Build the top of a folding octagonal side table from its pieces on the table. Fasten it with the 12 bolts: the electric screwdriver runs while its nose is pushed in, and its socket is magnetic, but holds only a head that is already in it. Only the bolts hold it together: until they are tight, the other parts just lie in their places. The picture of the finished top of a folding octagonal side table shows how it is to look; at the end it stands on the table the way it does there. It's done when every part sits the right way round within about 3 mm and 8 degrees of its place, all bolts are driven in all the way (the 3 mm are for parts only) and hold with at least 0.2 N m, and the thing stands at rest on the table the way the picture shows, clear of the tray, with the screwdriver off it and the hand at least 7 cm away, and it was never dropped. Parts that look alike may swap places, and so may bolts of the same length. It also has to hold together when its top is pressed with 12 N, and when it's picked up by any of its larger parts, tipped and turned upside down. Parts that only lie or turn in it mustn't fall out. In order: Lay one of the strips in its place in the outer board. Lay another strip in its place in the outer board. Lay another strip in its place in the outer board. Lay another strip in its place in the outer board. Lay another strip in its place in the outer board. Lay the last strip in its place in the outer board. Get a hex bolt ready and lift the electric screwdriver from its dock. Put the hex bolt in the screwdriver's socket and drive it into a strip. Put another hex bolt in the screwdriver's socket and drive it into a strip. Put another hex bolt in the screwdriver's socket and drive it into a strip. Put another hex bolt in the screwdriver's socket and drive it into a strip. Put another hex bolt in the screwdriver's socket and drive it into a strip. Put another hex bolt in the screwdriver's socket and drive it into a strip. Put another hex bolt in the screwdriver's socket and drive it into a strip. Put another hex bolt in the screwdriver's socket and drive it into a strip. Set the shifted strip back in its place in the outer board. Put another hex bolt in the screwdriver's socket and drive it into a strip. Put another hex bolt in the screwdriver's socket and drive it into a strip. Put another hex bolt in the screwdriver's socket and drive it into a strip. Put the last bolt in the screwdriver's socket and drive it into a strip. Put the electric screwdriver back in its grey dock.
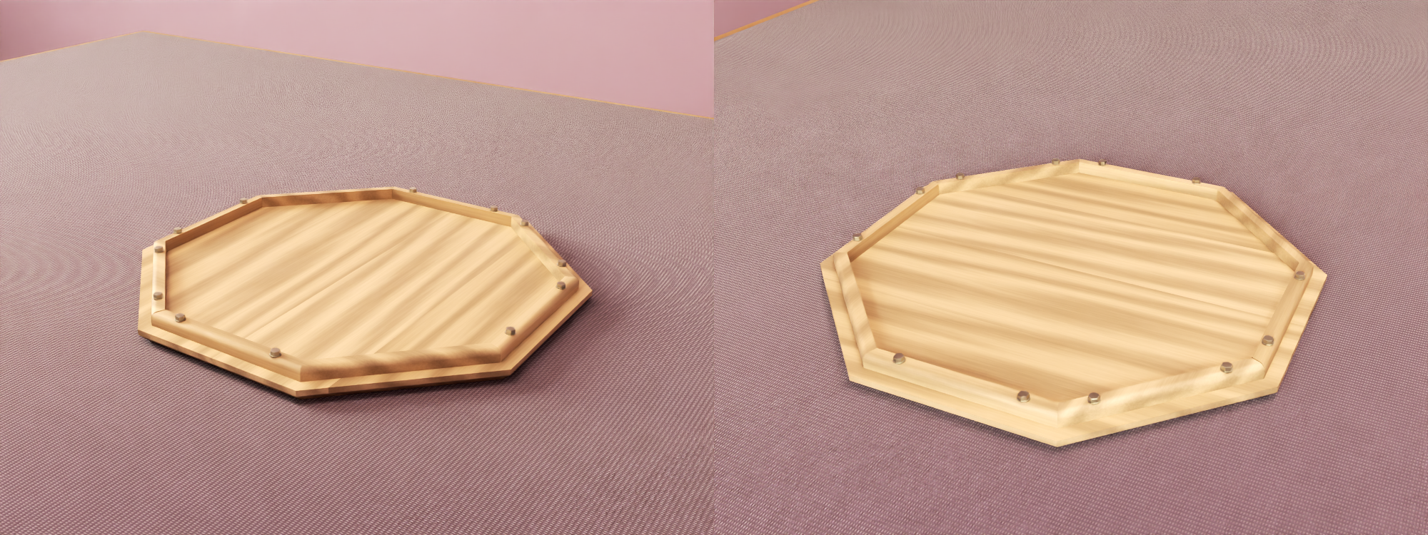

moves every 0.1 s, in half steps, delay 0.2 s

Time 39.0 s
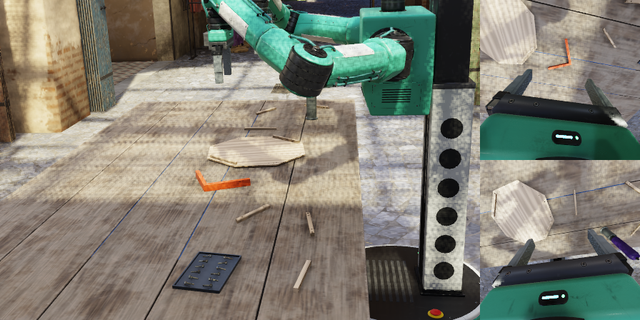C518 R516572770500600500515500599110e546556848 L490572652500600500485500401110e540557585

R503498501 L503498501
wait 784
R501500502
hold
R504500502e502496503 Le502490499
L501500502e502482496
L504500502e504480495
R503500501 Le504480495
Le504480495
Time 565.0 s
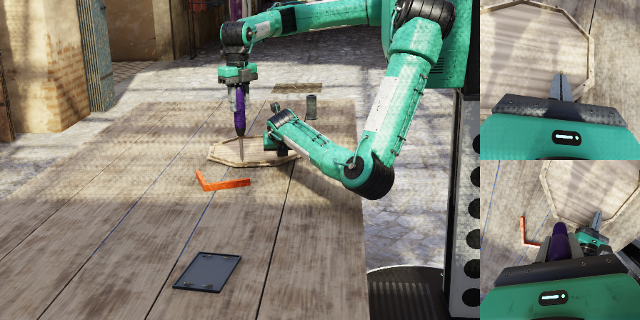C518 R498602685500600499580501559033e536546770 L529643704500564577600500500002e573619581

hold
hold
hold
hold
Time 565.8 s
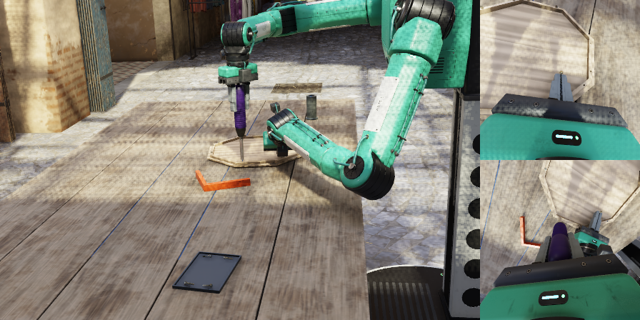C518 R498602684500600499580501559033e536546770 L528643704500564577600500501002e573619581

R505510504
hold
hold
R504512502
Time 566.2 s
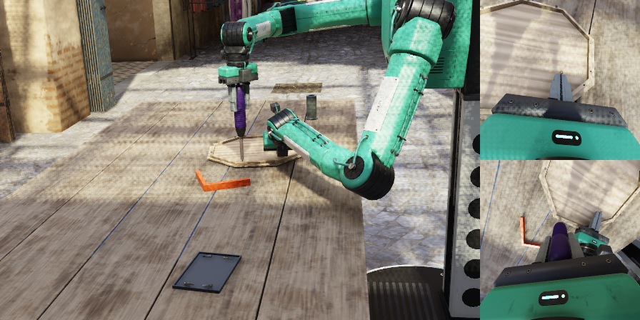C518 R498602685499600499580501559033e536546770 L528643704500564577600500500002e573619581

hold
hold
hold
hold
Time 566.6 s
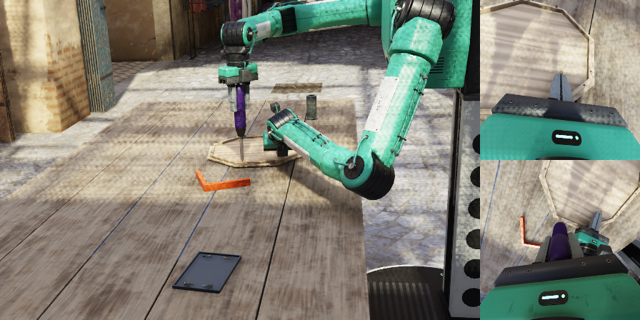C518 R498602685499600499580501559033e536546770 L528643704500564577600500501002e573619581

hold
hold
hold
hold
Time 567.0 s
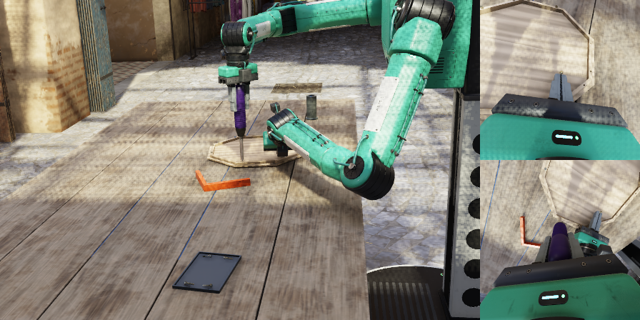C518 R498602685499600499580501559033e536546770 L528643704500564577600500501002e573619581

hold
hold
hold
hold
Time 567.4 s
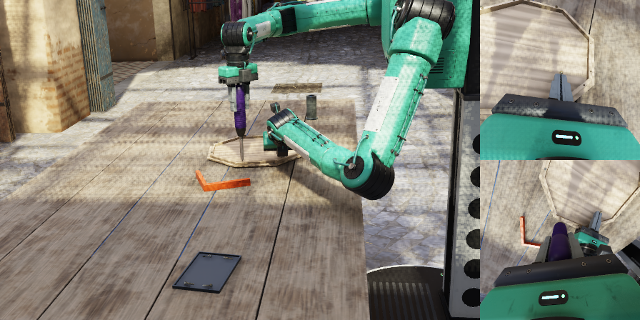C518 R498602685499600499580501559033e536546770 L528643704500564577600500500002e573619581

hold
hold
hold
hold
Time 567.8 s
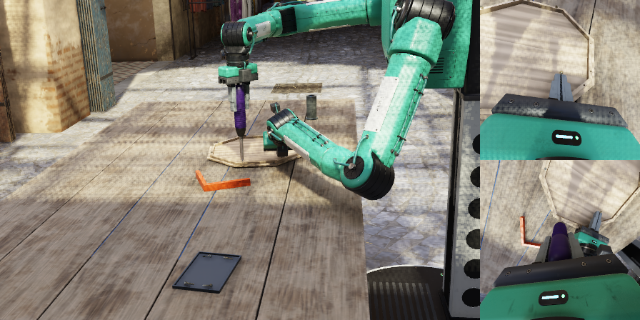C518 R498602685499600499580501559033e536546770 L528643704500564577600500500002e573619581

hold
hold
hold
hold
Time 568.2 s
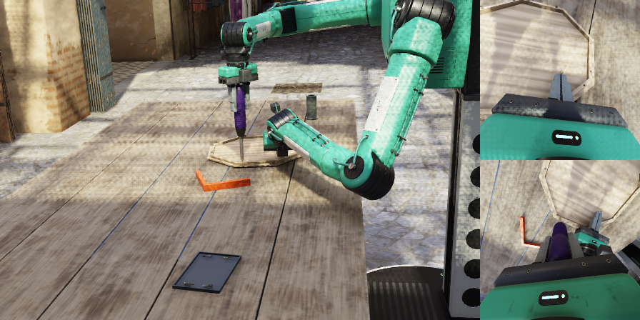C518 R498602685499600499580501559033e536546770 L528643704500564577600500500002e573619581

hold
R502510503
hold
hold
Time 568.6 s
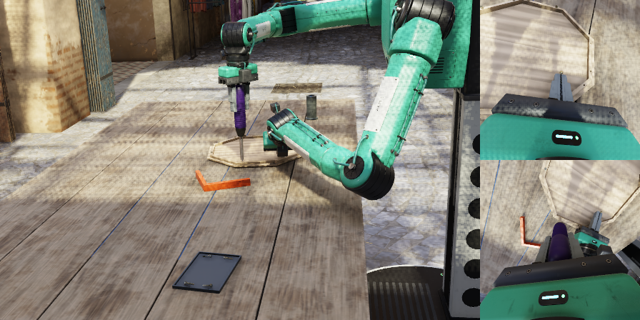C518 R498602685500600499580501559033e536546770 L528643704500564577600500501002e573619581

hold
R504512502
hold
hold
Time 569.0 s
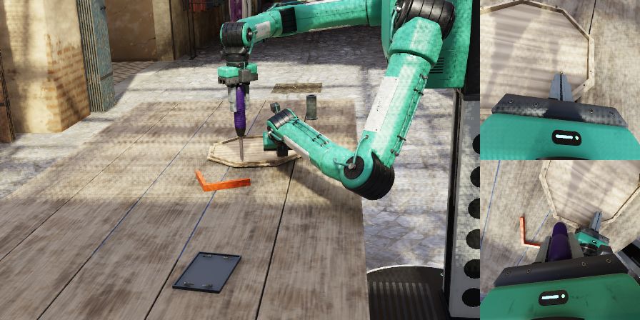C518 R498602685500600499580501559033e536546770 L528643704500564577600500501002e573619581

hold
R504512502
hold
R506510501
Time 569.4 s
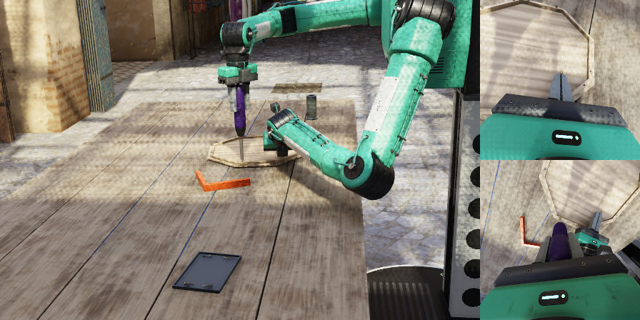C518 R498602685500600499580501559033e536546770 L528643704500564577600500501002e573619581

hold
hold
hold
hold
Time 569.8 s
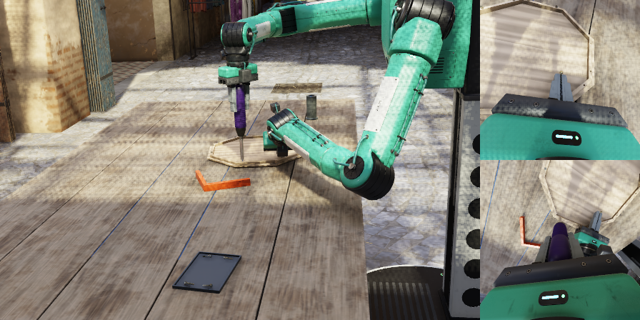C518 R498602685499600499580501559033e536546770 L528643704500564577600500500002e573619581

hold
hold
hold
hold
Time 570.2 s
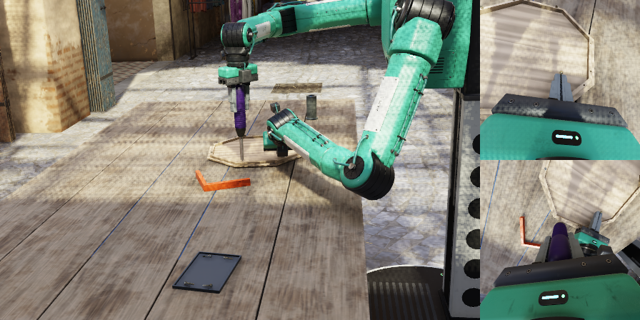C518 R498602685499600499580501559033e536546770 L528643704500564577600500501002e573619581

hold
hold
hold
hold
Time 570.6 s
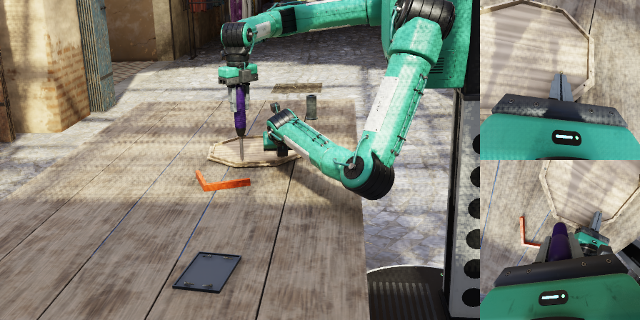C518 R498602685499600499580501559033e536546770 L528643704500564577600500500002e573619581

R504504502
R504500502
R504498502
R504498502
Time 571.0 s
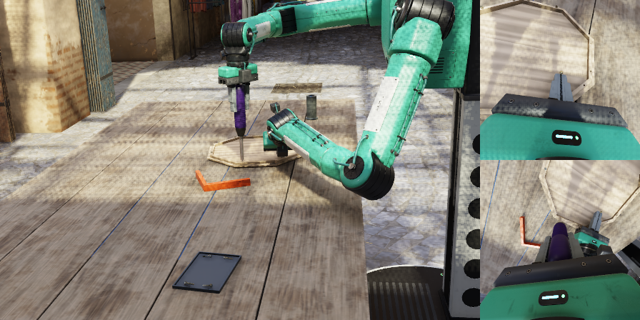C518 R498602685500600499580501559033e536546770 L528643704500564577600500500002e573619581

R504504502
R504508502
R504512502
R504512502
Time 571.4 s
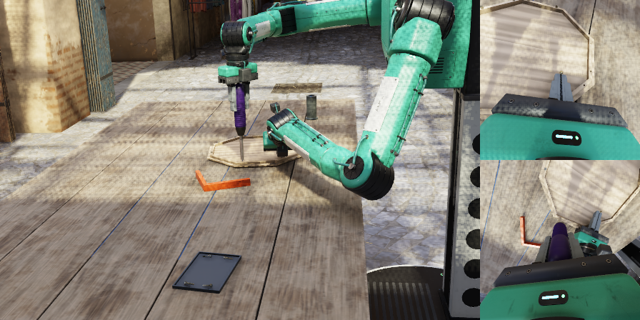C518 R498602685499600499581501559033e536546770 L528643704500564577600500500002e573619581

R504510502
hold
R505510504
hold
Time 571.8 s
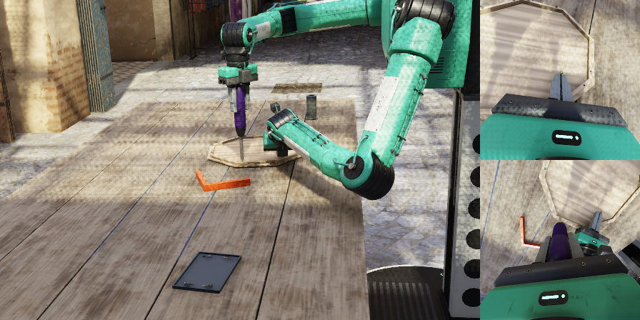C518 R498602685499600499580501559033e536546770 L528643704499564577600500501002e573618581

hold
hold
R504510502
hold
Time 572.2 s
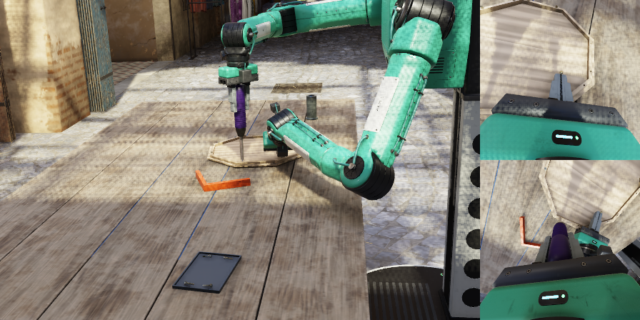C518 R499602685499600499580501559033e536547771 L528643704500564577600500501002e573619581

hold
hold
hold
R504504502
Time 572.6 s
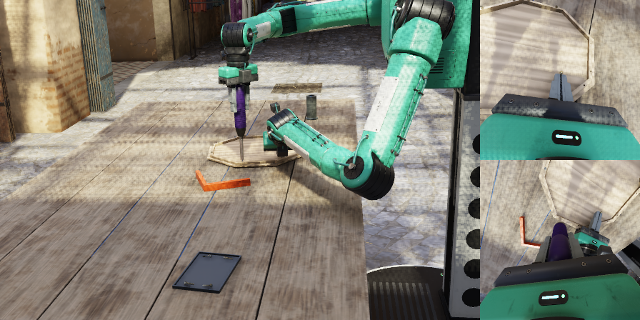C518 R498602685499600499580501559033e536547771 L528643704500564577600500501002e573619581

R504500502
R504496502
R504496502
R504502502
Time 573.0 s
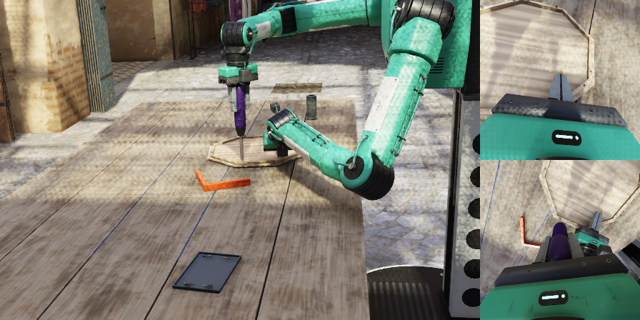C518 R498602685500600499580501559033e536546770 L528643704500564577600500500002e573619581

R503506501
R503510501
R503514501
R504512502
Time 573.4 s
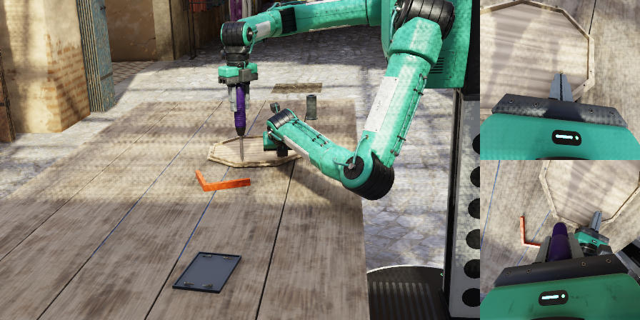C518 R498602685500600499581501559033e536546770 L528643704500564577600500500002e573619581

hold
hold
R505510504
hold
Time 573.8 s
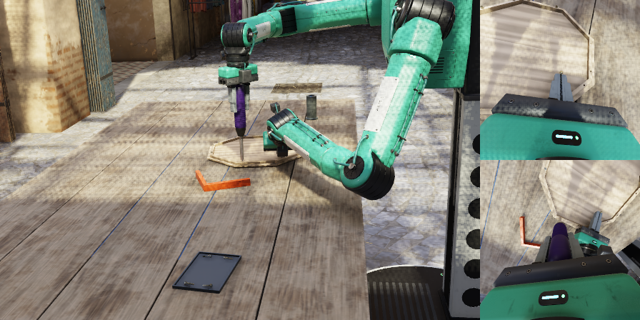C518 R498602685499600499580501559033e536547770 L528643704500564577600500501002e573618581

hold
hold
hold
hold
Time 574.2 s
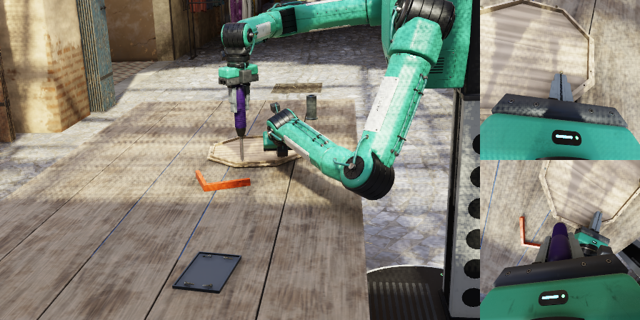C518 R499602685499600499580501559033e536547771 L528643704500564577600500501002e573619581

hold
hold
hold
hold
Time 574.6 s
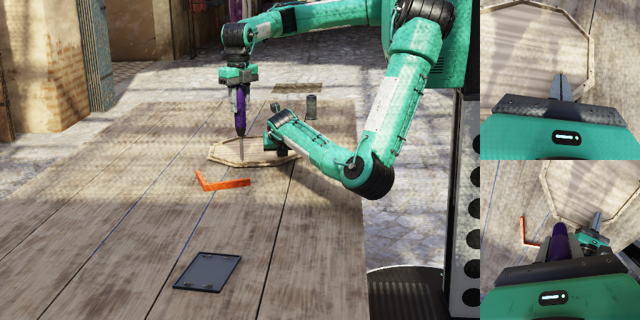C518 R499602685499600499580501559033e536547771 L528643704500564577600500501002e573619581

hold
hold
hold
hold
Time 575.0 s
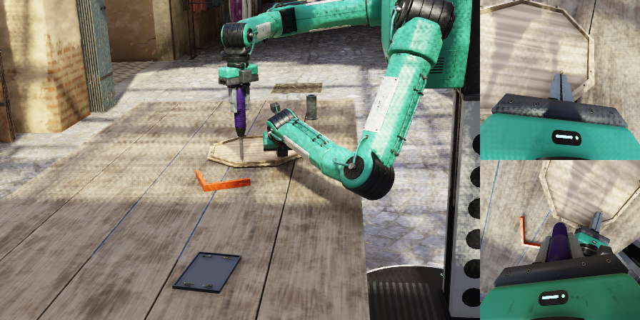C518 R499602685499600499580501559033e536547771 L528643704500564577600500500002e573619581

hold
hold
hold
hold
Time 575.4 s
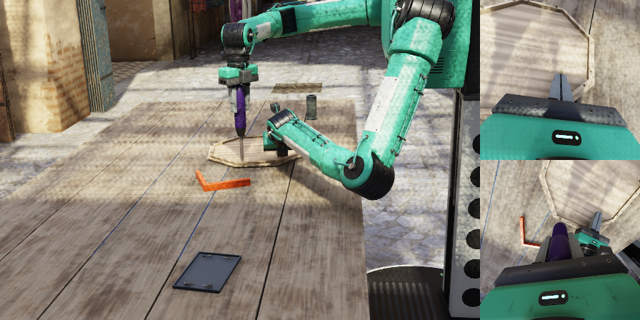C518 R499602685499600499580501559033e536547771 L528643704500564577600500501002e573619581

hold
hold
hold
hold
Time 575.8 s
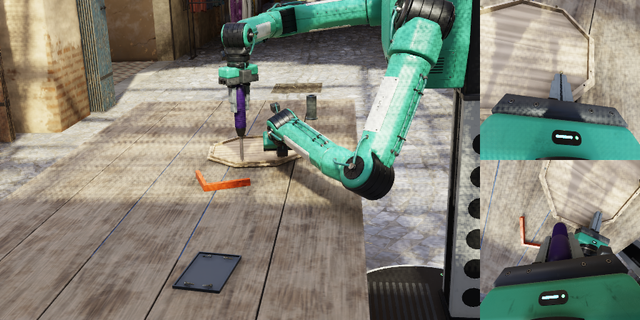C518 R499602685499600499580501559033e536547771 L528643704500564577600500501002e573619581

hold
hold
hold
hold
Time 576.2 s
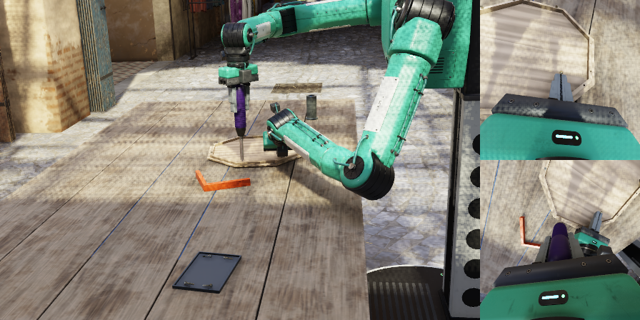C518 R499602685499600499580501559033e536547771 L528643704500564577600500500002e573619581

hold
hold
hold
R504508502
